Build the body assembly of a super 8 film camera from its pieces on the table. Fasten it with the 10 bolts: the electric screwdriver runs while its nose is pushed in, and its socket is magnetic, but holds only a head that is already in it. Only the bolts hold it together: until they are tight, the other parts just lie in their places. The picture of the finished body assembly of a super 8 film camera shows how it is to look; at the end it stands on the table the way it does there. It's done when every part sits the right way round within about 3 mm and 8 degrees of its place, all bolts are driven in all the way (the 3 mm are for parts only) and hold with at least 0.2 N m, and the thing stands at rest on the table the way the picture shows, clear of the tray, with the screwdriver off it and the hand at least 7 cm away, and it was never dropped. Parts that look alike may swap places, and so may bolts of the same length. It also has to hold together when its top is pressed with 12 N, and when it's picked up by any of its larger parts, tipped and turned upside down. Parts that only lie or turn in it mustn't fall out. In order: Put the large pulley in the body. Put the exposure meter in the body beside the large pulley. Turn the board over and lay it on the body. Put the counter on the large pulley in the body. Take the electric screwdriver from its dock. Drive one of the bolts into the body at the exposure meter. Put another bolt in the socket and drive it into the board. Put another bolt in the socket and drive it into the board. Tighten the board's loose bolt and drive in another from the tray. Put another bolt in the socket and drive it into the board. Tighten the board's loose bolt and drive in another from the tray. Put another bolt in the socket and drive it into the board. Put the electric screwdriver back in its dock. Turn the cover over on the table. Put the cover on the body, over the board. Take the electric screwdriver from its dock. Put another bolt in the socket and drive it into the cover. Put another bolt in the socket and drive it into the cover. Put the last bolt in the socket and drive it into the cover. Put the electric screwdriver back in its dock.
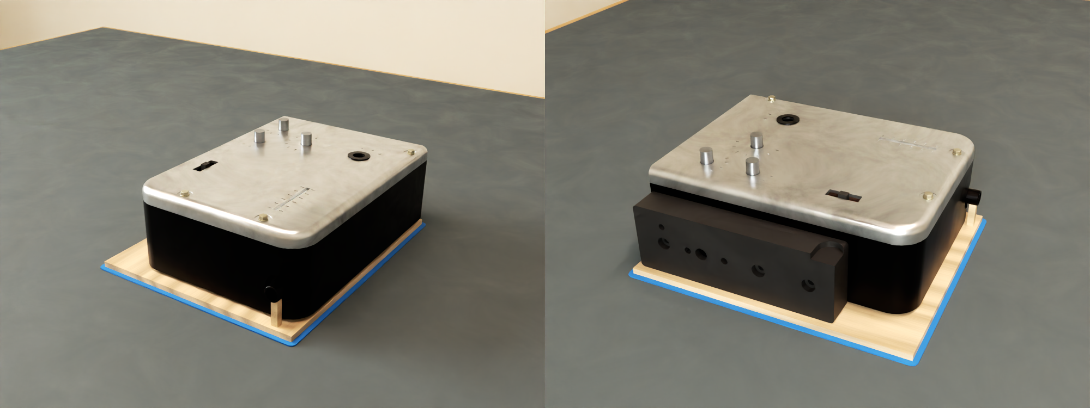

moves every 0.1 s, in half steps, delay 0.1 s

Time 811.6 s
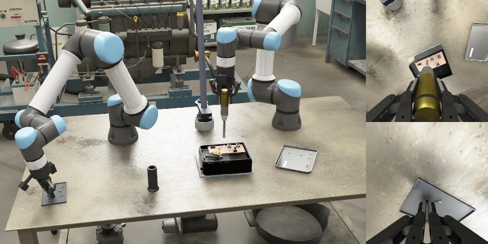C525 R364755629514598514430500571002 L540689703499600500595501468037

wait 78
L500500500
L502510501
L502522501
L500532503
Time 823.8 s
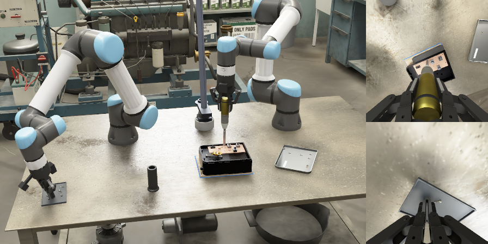C525 R364755629514598514430500571002 L541698703499600499595501468037

hold
L503500500
L502500501502500501500
hold
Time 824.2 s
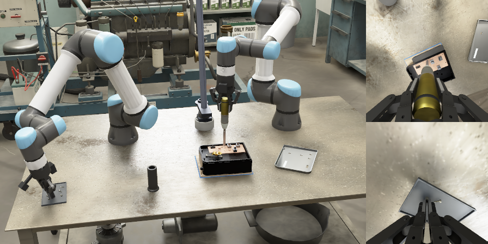C525 R364755629514598514430500571002 L541698702499600500595501468037

hold
hold
hold
hold
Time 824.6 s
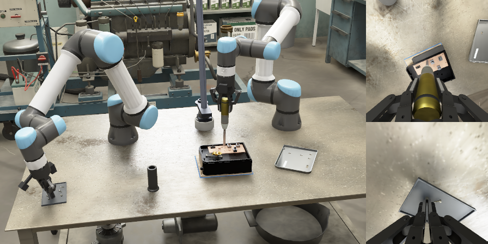C525 R364755629514598514430500571002 L541699703499600500595501468037

hold
hold
hold
hold
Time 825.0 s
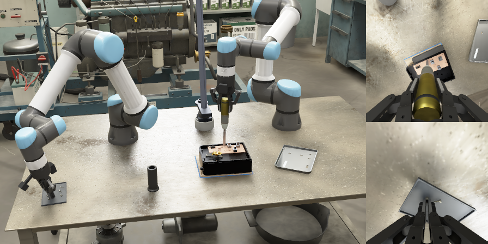C525 R364755629514598514430500571002 L541699703499600500595501468037

hold
hold
hold
hold
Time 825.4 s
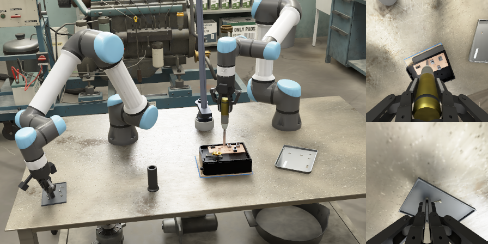C525 R364755629514598514430500571002 L541699703499600500595501468037

hold
hold
hold
hold
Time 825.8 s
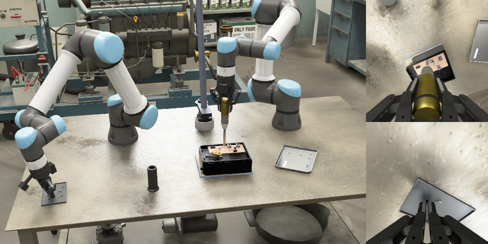C525 R364755629514598514430500571002 L541699703499600500595501468037

hold
hold
hold
hold
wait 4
